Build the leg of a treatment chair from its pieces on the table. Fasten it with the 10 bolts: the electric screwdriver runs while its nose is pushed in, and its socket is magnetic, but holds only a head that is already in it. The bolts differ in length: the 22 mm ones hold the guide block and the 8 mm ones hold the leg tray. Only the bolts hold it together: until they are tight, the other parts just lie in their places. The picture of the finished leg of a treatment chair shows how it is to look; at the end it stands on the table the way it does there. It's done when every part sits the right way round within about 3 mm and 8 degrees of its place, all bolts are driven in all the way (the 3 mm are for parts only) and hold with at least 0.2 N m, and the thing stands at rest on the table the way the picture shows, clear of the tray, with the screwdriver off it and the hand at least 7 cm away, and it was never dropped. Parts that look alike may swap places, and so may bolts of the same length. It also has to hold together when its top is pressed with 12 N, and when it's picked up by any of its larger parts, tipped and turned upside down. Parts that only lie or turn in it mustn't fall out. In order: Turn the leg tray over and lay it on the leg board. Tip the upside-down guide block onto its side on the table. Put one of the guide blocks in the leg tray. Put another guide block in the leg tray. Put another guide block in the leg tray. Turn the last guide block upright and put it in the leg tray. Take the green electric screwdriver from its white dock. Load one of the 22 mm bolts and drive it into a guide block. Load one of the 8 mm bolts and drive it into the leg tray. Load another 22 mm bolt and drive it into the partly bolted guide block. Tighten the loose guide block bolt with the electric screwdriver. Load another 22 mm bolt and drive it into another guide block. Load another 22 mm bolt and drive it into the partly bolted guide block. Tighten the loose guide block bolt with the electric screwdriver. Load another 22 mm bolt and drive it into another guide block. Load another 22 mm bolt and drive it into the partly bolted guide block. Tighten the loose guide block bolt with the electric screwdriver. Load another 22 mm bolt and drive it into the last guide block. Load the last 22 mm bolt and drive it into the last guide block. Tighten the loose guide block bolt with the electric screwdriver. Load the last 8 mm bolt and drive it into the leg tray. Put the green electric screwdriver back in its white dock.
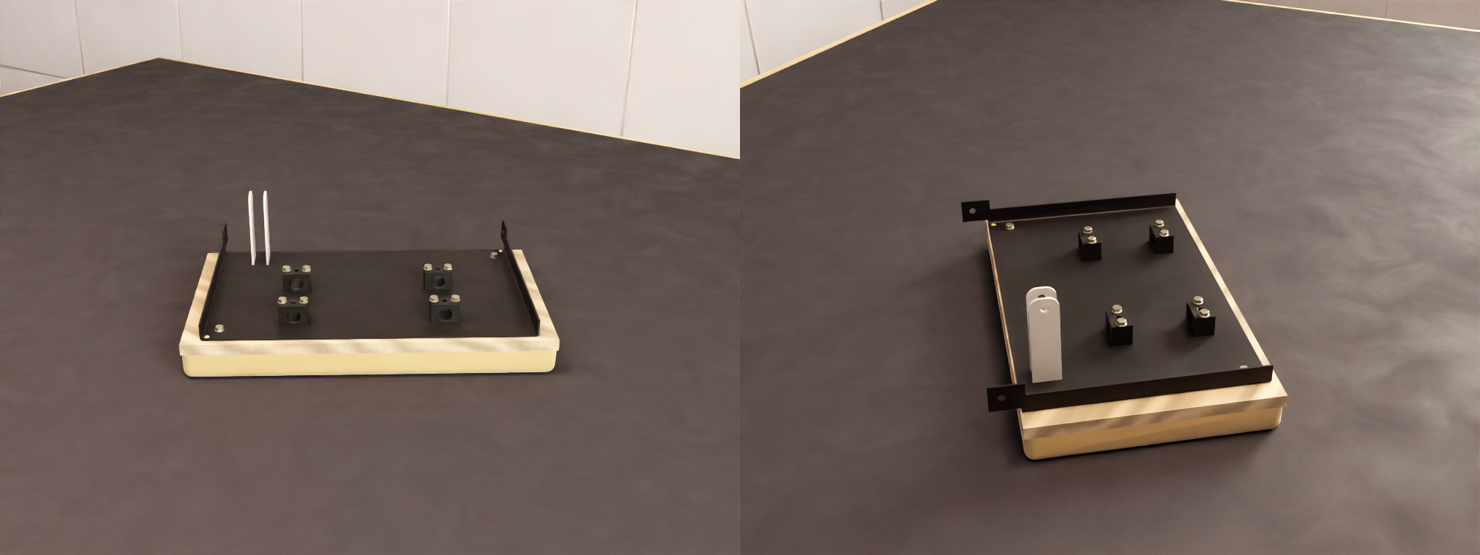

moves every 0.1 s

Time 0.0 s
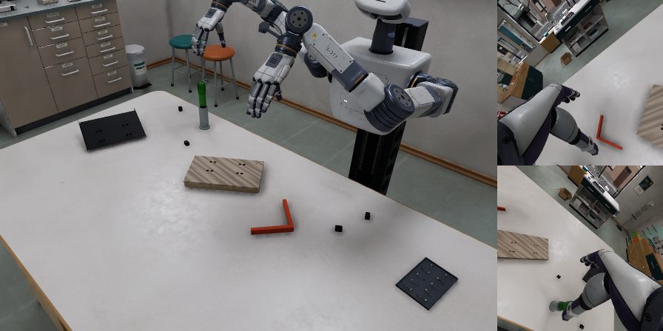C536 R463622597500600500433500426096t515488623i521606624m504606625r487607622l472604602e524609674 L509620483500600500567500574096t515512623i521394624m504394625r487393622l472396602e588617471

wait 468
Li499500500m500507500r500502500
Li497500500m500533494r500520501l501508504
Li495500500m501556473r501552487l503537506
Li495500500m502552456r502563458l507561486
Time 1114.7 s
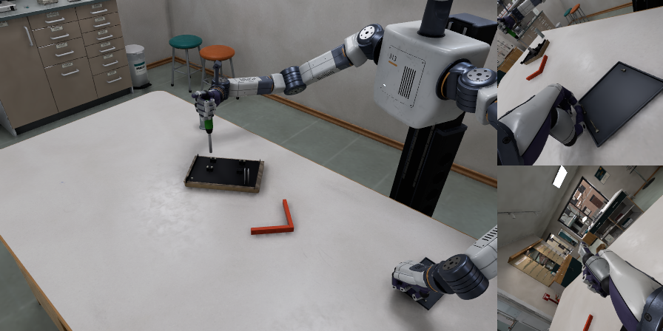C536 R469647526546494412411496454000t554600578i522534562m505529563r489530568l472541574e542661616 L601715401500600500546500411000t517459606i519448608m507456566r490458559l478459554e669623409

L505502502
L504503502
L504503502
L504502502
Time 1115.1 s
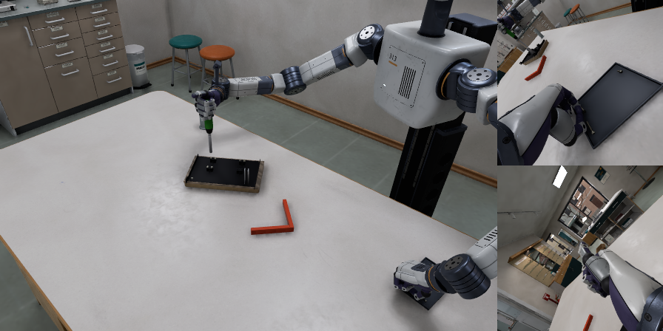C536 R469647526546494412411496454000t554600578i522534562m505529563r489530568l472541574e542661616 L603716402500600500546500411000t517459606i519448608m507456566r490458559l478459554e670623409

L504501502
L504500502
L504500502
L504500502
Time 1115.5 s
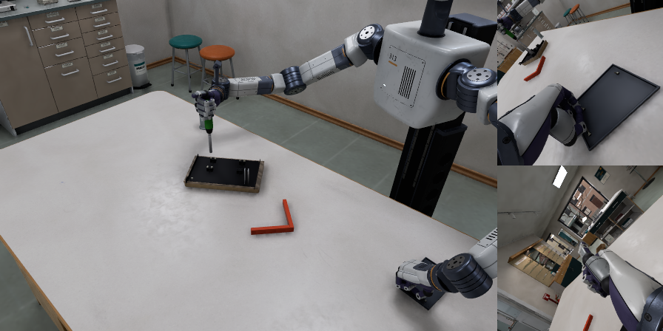C536 R469647526546494412411496454000t554600578i522534562m505529563r489530568l472541574e542661616 L604716403500600500546500411000t517459606i519448608m507456566r490458559l478459554e672623409

L504500502
L504500502
L504500502
L503500501
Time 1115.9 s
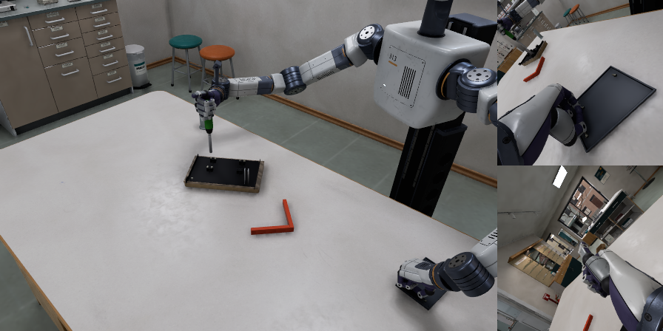C536 R469647526546494412411496454000t554600578i522534562m505529563r489530568l472541574e542661616 L605716403500600500547500411000t517459606i519448608m507456566r490458559l478459554e673622410

L502500501
hold
hold
hold
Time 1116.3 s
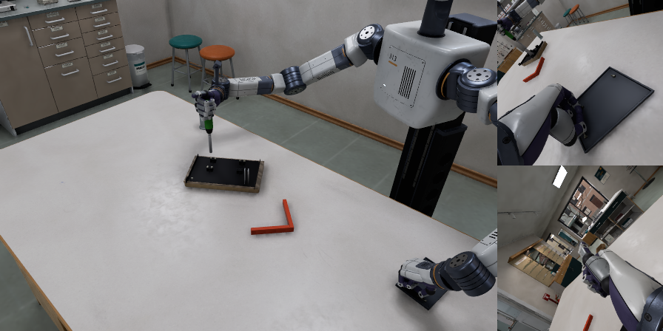C536 R469647526546494412411496454000t554600578i522534562m505529563r489530568l472541574e542661616 L606716404500600500546500411000t517459606i519448608m507456566r490458559l478459554e674622410

hold
L500499500t502491494i502509494m500500501
L499497499t503483488i504516488m500499500
L498492499t504476482i505522482m500499499r500499499l500500499
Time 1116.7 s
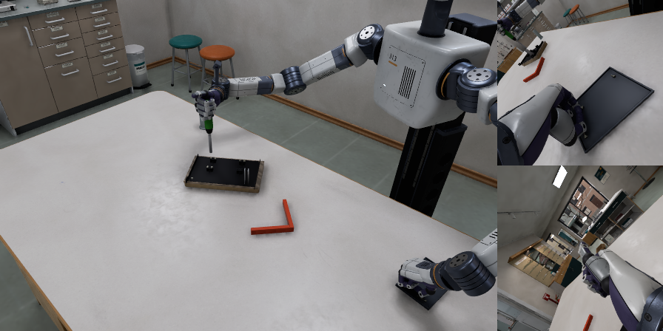C536 R469647526546494412411496454000t554600578i522534562m505529563r489530568l472541574e542661616 L606716404500600500546500411000t518459606i519449607m507456567r490458559l478459554e674622410

L497488499501501499500m500499498r500499498l500499498
L496483501t504476482m500500497
L494481502500500500500t504476481i505522482m500500498
L494482502t503480485i504518485
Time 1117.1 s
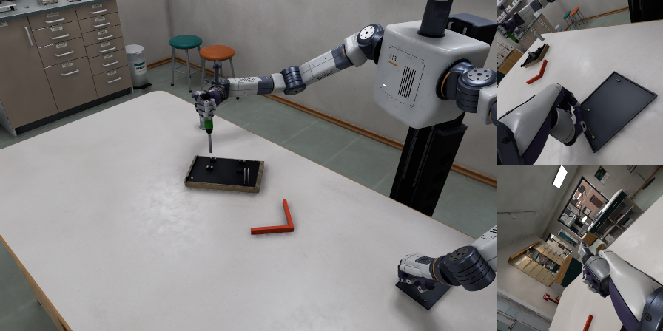C536 R469647526546494412411496454000t554600578i522534562m505529563r489530568l472541574e542661616 L605711404500600501546500411000t517458606i519449607m507455564r490458557l478459552e675621410

L495485502t501494494i501503494m500501505r500500502l501502502
L497490501t500511499i498487499m499499507r500502507l501503504
L499496501t500515499i498482500m499501509r500501505l500501504
Lt500517502l500501503
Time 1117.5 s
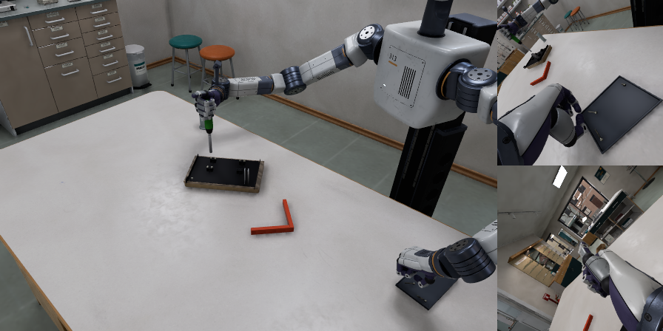C536 R469647526546494412411496454000t554600578i522534562m505529563r489530568l472541574e542661616 L603706404500600500546500411003t518465605i518439606m506456570r490459562l479461555e676620410

Lm500501504r500500502l501501503
hold
Lr500500502l500500502
Lr500500502
Lt499501500
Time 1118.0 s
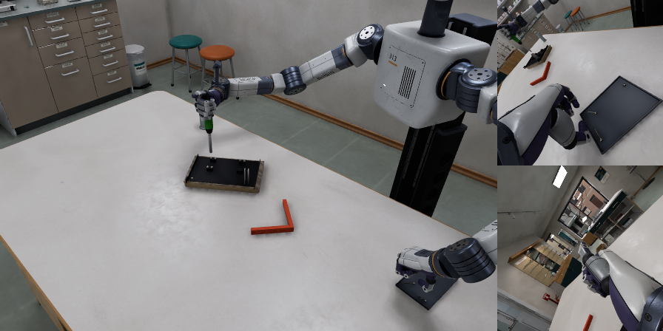C536 R469647526546494412411496454000t554600578i522534562m505529563r489530568l472541574e542661616 L603706405500600500546500411017t518475606i517431607m506457574r490459565l478462559e676620410

Lr500501501l500499501
hold
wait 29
L500499500500502499500t501492500i501508500
L500497501500507498500t501493499i500503499
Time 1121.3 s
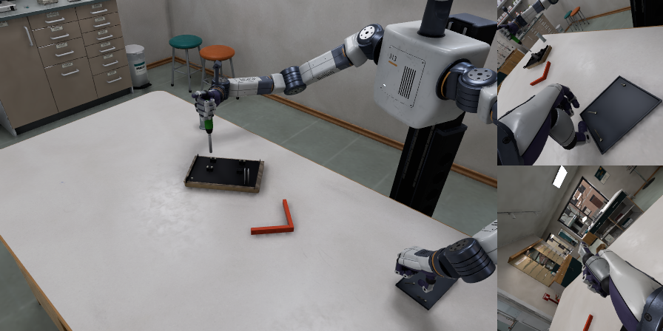C536 R469647526546494412411496454000t554600578i522534562m505529563r489530568l472541574e542661616 L603706405500600500545500411016t517475606i518432607m506457574r490460566l478461560e676620410

L499495503500513496500t501488496i501510496m500500497r500499498l501500498
L498492505500521494500t502481491i503517490r500500497
L498490506501526492500t502479489i504520488m500500497r500500497l501500497
L498489506501529491500t502483492i503515492m500500497r500500497
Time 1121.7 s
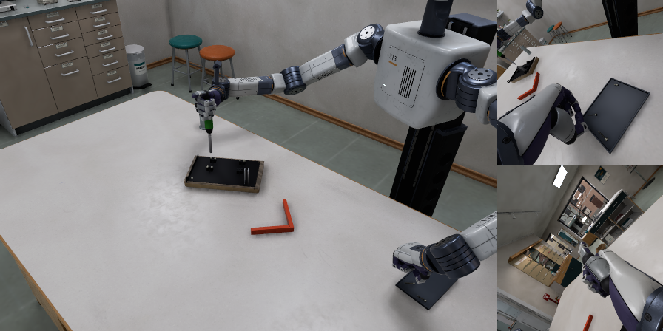C536 R469646526546494412411496454000t554600578i522534562m505529563r489530568l472541574e542661616 L603703406506600500527498404000t518459601i520446601m506457572r490460564l479461558e669621409

L498489506500530491500t502487494i502512496m500500497r500500497l500500498
L497489507500531491500m500500497r500500497l500500498
L498491507500530491500t502489493m500500497r500500497l500500498
L498495506500526492500t499508503i499495504m500500503r500500503l500500502e471500500
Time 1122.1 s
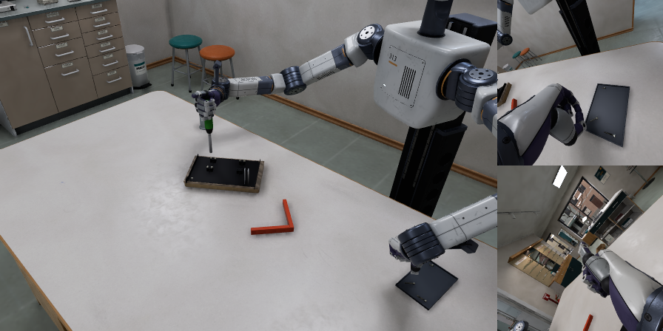C536 R469647526546494412411496454000t554600578i522534562m505529563r489530568l472541574e542661616 L602699409518598495481498402000t518457604i520446604m506457568r490460560l479461555e657623408

L499502505500520493500
L500513503500512495500
L501521501500506498500m500500502r500500502l500500502
L501521500m500500502r500500502l500500502
